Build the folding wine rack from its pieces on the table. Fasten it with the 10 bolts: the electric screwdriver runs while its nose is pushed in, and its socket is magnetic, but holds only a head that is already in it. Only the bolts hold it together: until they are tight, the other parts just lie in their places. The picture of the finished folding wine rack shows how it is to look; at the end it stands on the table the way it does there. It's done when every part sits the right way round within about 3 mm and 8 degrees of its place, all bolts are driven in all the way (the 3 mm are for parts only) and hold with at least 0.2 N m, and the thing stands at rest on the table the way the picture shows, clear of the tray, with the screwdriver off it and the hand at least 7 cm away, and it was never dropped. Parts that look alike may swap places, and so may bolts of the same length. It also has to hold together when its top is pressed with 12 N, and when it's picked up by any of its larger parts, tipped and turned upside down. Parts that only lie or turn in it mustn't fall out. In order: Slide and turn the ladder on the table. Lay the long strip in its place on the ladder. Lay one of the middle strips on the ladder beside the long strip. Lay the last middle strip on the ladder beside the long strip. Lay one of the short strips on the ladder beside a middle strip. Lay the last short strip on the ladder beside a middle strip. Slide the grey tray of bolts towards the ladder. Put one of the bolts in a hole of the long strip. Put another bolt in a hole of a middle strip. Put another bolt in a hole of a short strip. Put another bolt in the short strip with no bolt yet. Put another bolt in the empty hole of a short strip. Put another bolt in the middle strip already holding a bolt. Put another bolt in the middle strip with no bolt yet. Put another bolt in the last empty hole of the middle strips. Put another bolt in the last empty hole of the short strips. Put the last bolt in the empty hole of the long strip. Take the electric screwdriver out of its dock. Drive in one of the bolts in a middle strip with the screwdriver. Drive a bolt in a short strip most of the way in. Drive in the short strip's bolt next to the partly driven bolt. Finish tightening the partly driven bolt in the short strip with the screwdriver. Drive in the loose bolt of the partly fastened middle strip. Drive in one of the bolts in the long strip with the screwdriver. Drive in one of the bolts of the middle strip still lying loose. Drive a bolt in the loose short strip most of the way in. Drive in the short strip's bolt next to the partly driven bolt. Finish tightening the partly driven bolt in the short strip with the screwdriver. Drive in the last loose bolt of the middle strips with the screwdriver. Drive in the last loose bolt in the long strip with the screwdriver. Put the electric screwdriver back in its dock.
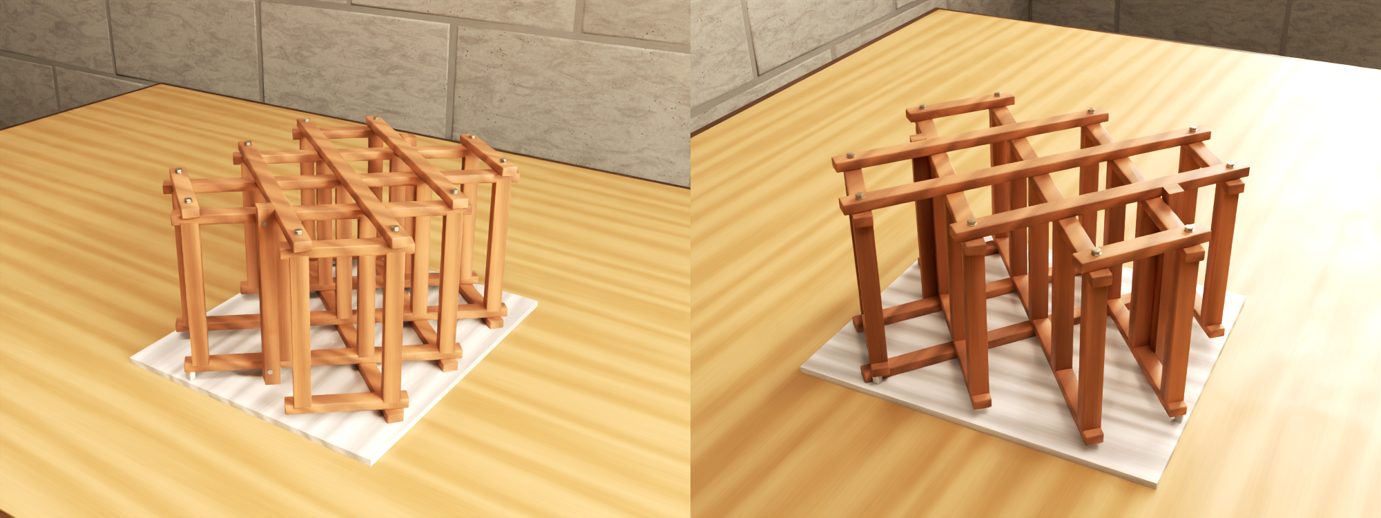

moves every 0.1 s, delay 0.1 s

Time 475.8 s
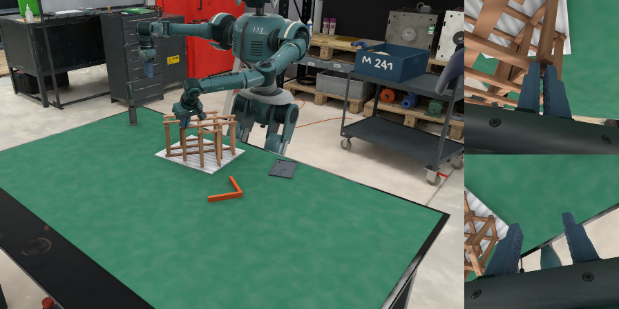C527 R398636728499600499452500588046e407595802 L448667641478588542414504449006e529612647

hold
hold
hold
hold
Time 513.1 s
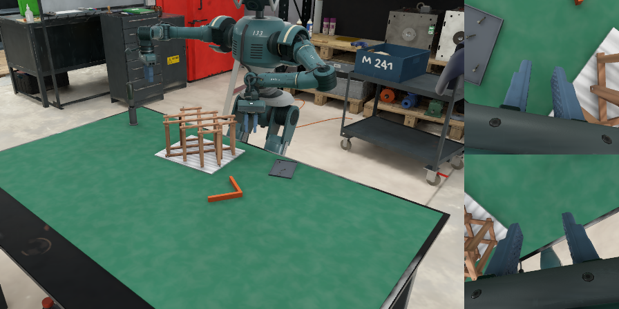C527 R398642728499600499452500588046e408599802 L519674640495588452402504518024e589613637

L534532500487512505500
L534532500487512506500
L533532500487512507500
L532531500488511507500
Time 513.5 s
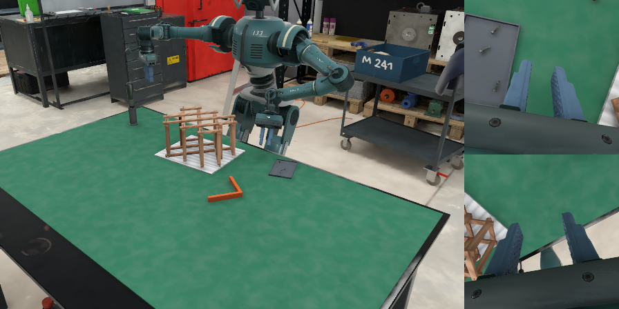C527 R398642728499600499452500588046e408599802 L536691640477574437407502537024e611616646

L531529500489511506500
L525523501491509505500
L517516502493507504500
L509509501496504503500
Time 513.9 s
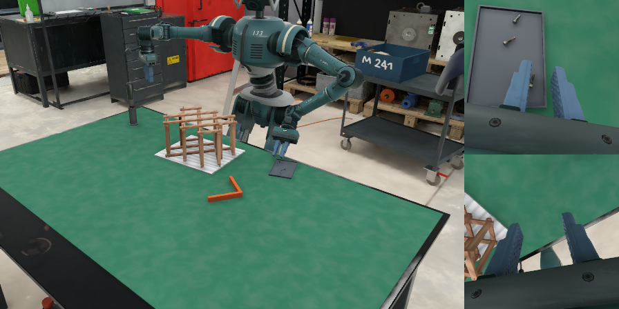C527 R399642728499600499452500588046e408599802 L548702641461561431413501550024e616617651

hold
hold
hold
L500500499
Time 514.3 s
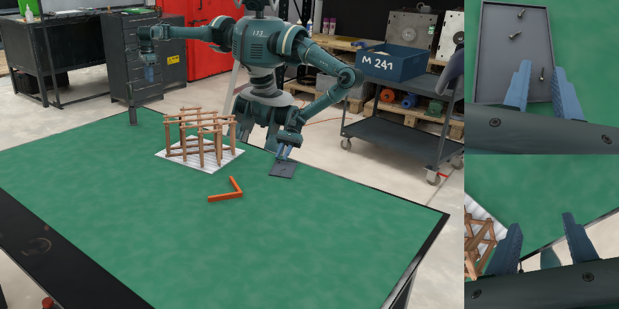C527 R399642728499600499452500588046e408599802 L549704641458559431415501552024e617617651

hold
hold
L500500500
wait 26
L500500500500500500497
L499501500
L498503500500499500493
L498504500e493504496
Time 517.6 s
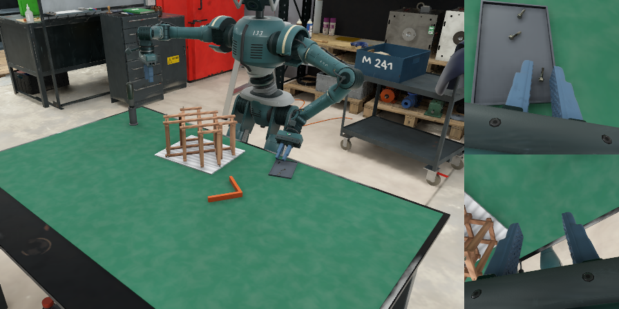C527 R399642728499600499452500588046e408599802 L549704641459559430414501551016e616618651

L498504500500499500497
L498504500
L499504500
L500503500
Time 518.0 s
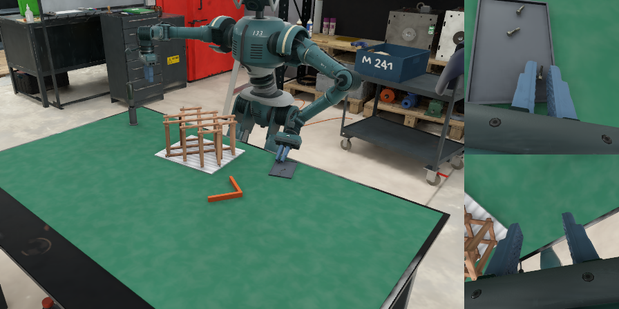C527 R399642728499600499452500588046e408599802 L548706641460559430414501551013e614620650

L500503500
hold
L500500500
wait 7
L500501500500500500487
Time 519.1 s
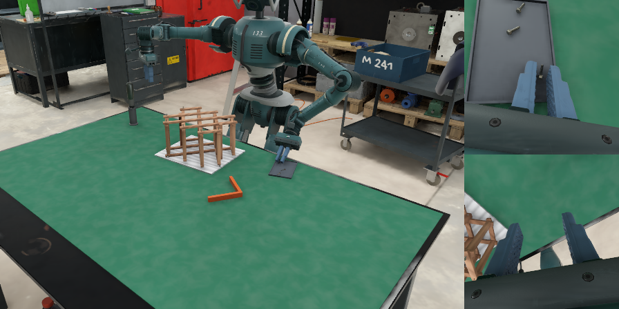C527 R399642728499600499452500588046e408599802 L549707641460559430414501551013e614620650

hold
hold
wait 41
L500500500
L500496501
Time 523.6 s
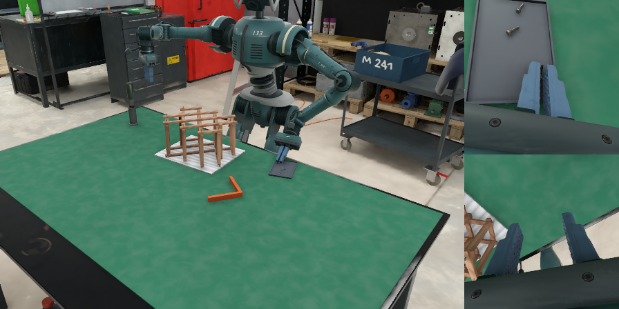C527 R399642728499600499452500588046e408599802 L548707641459559430414501551006e613620650

L498489501502499499500
L495482500504498497500
L492479500507496495500
L489478502511495494500
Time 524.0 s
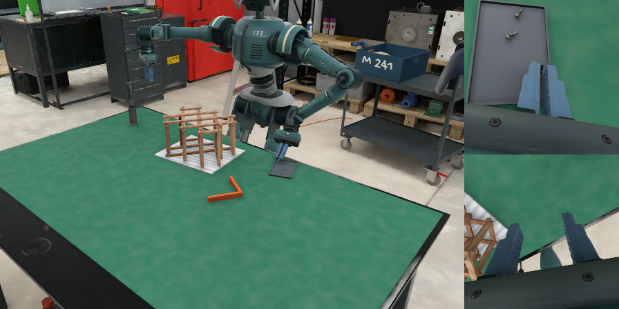C527 R399642728499600499452500588046e408599802 L547701641463563432413501549006e616615650

L486478503514494493500
L485478503515493493500
L485478504515493493500
L485478504515494493500
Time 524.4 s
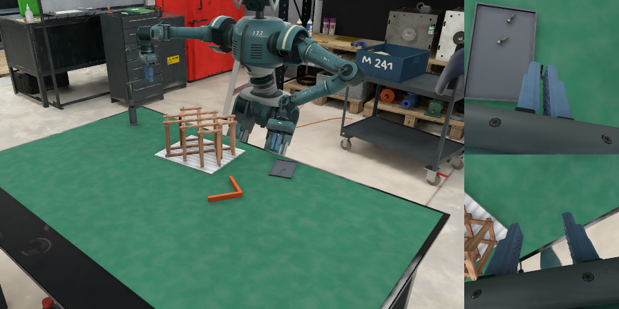C527 R398642728499600499452500588046e408599802 L541691642476579444408501540006e615611648

L484478504516494493500
L484479505517493493500
L485479506516493494500
L485478506516493495500
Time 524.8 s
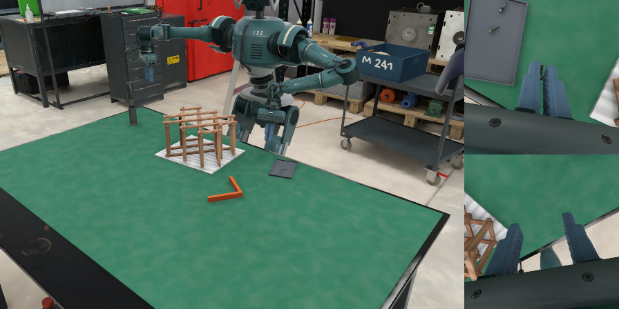C527 R399642728499600499452500588046e408599802 L535683644488591461405501533006e610608644

L484477505517493495500
L484477505517493495500e480490489
L484477506517493495500
L484476506517494496500
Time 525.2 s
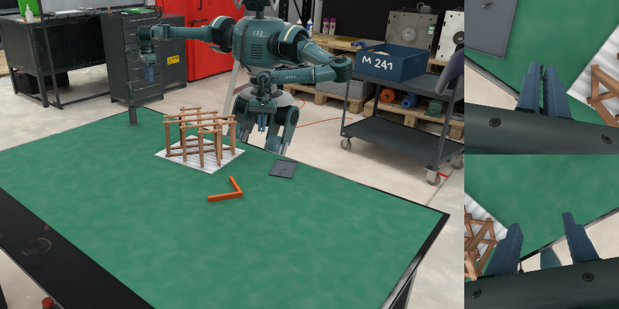C527 R399642728499600499452500588046e408599802 L528672646497599484403501523006e602605640

L483475506517494497500
L483476506517493498500
L481477507517493498500
L476481510516494498500
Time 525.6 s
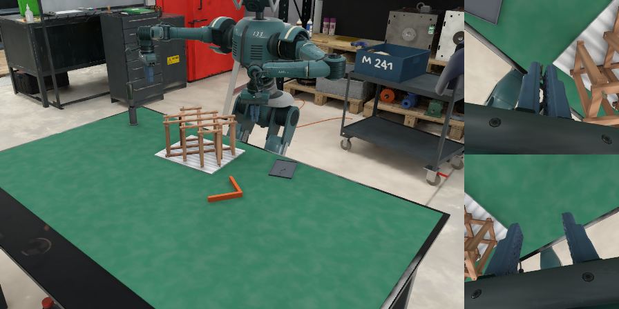C527 R399642728499600499452500588046e408599802 L520662648502599510401501513006e594602636

L471486514515494498500
L464492520515494499500
L460497525514494500500
L460500528512495500500e463506498
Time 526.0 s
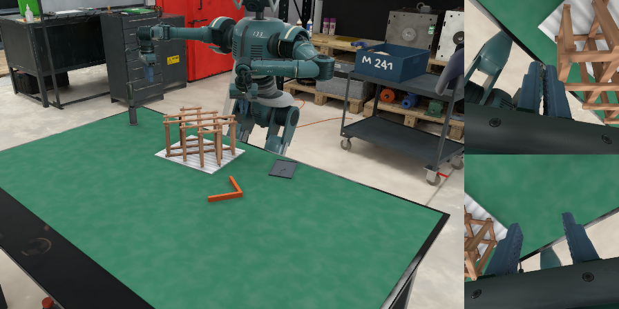C527 R399642728499600499452500588046e408599802 L505655656502593536400501503006e577604633

L462502531509496500500
L467504535505498500500
L472506538503499501500
L474506540e470504505
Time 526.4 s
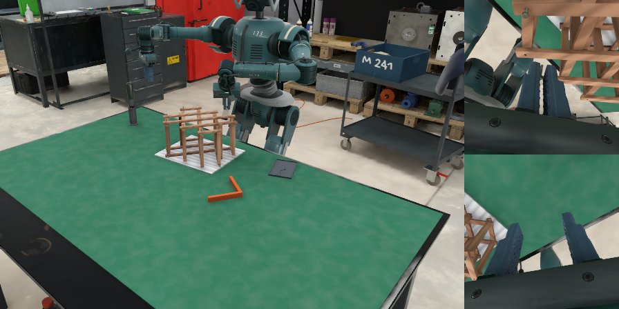C527 R398642728499600499452500588046e408599802 L489656671501588547400502499006e561607634

L477507538
L481507531
L486507522
L493505512
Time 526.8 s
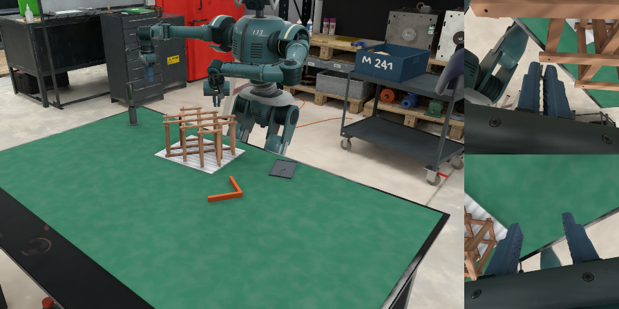C527 R398642728499600499452500588046e408598802 L480659685500588548400501499006e552608636

L498505505
L500503501
L500502500
hold
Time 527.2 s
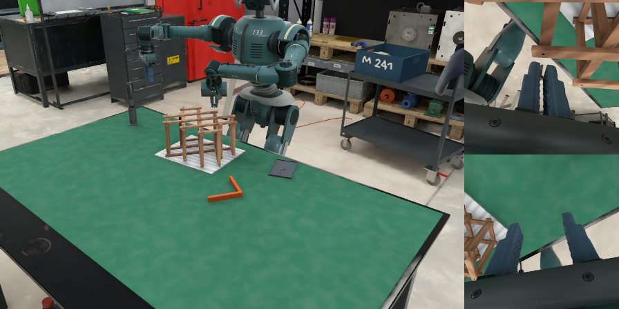C527 R399642728499600499452500588046e408598802 L478661688500588548400501499006e549610637

hold
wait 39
L500501500
L500502499500500499500
L500503499
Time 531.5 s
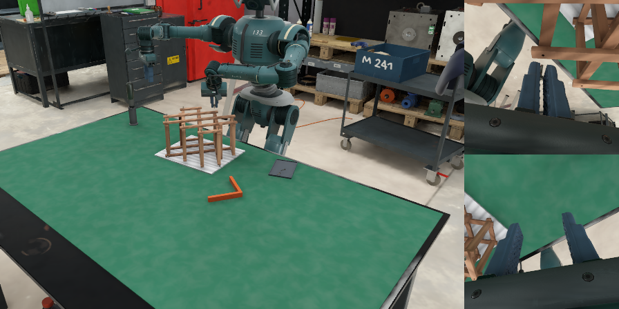C527 R399642728499600499452500588046e408598802 L478661688500588548400501499006e549610637

L500504499500500499500
L500505499
L500504499500500499500
L500503500
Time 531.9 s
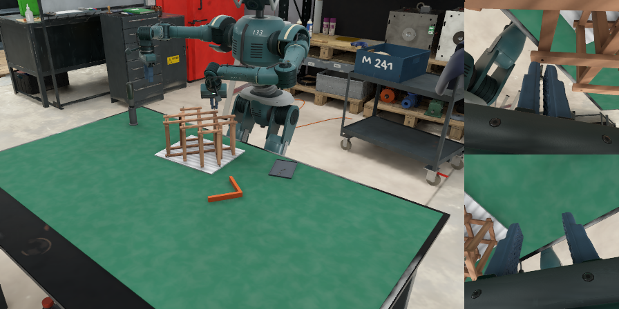C527 R399642728499600499452500588046e408598802 L478663687501588548400502498006e549611637

L500503500
hold
L501501500
L501502500
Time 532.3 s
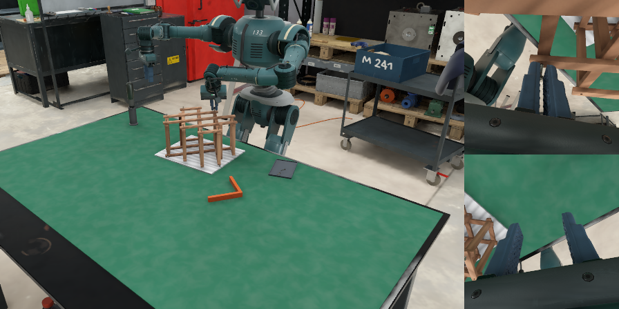C527 R399642728499600499452500588046e408598802 L478664687502588548400503499006e549611637

L500502500
L500502500
L500502500
L500502500
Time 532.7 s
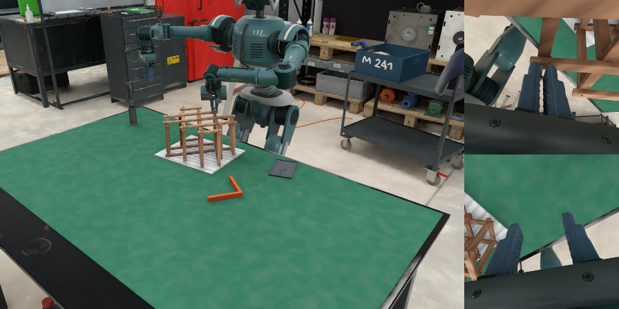C527 R399642728499600499452500588046e408598802 L478665687502588548400503499006e549612637

L499502500
L499503501
hold
L500501500
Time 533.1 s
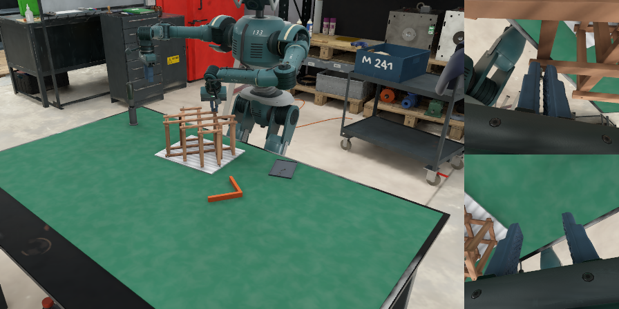C527 R399642728499600499452500588046e408598802 L478666687502588548400503499006e548612637

hold
hold
hold
hold
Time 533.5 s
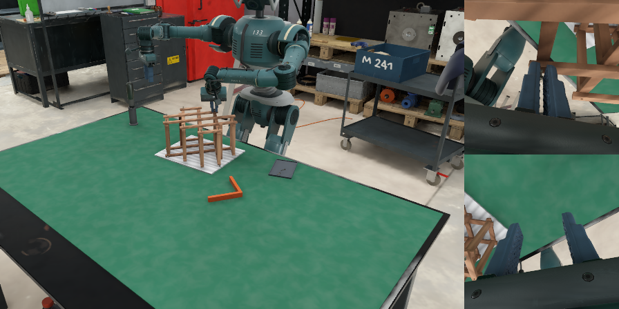C527 R399642728499600499452500588046e408598802 L478666687502588548400503499006e548612637

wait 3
L500500500500500500507
hold
L500500500500500500514
L500500500500500500504
hold
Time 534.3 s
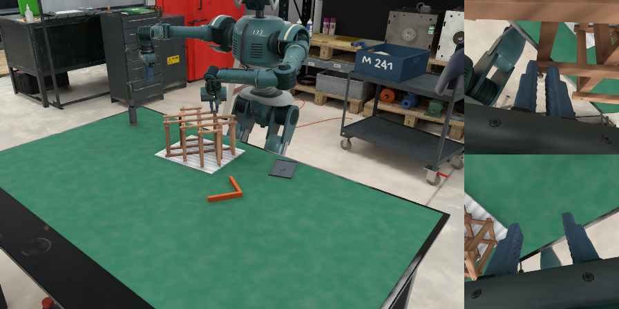C527 R399642728499600499452500588046e408598802 L478666687502588548400503499015e548612637

L500499500
L500497500500500500510
L500494500
L500492500500500500511e499493498
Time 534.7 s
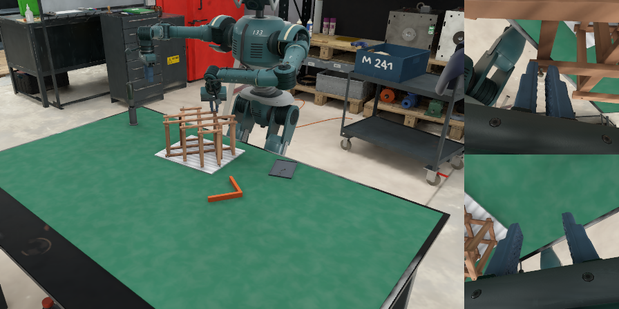C527 R399642728499600499452500588046e408598802 L478665687502588548400503498013e548612637

L500492500
L500494500
L500496500
hold
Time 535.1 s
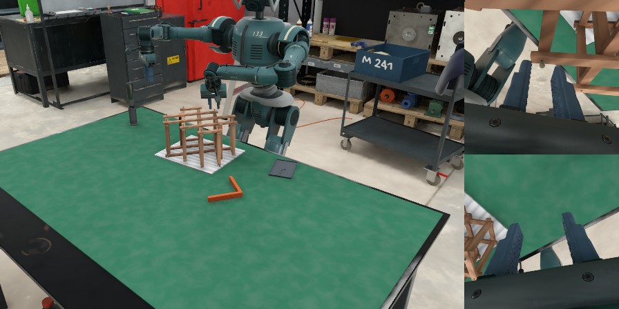C527 R399642728499600499452500588046e408599802 L478662687502588548400503498024e548610637

hold
hold
hold
hold
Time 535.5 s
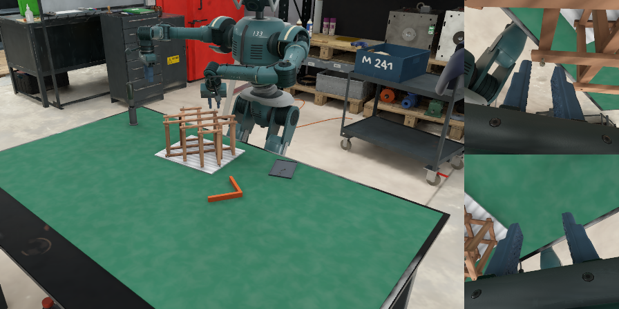C527 R399642728499600499452500588046e408599802 L478662687502588548400503498024e548610637

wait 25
L502500499499500500500
L507499494497501500500
L514497487494503500500
L523494477490506500500
L530492470487508501500
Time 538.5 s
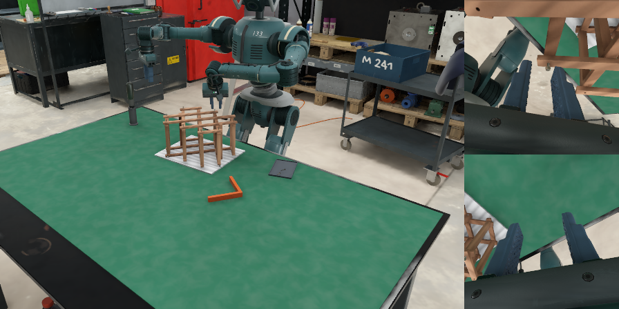C527 R398642728499600499452500588046e408599802 L482661684503590543400503500024e551608636

L534491465484509501500e530480493
L536491464484509501500
L536491464484509502500
L536493465484509503500
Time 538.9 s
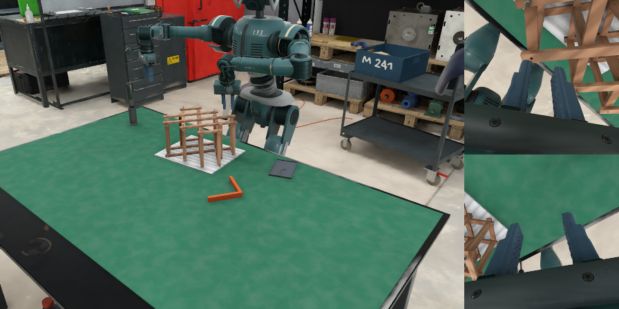C527 R398642728499600499452500588046e408598802 L496657670505598522401502513024e564601633

L536495464484509503500
L535498463484509503500e544492504
L534500464484510504500
L533503466485510505500
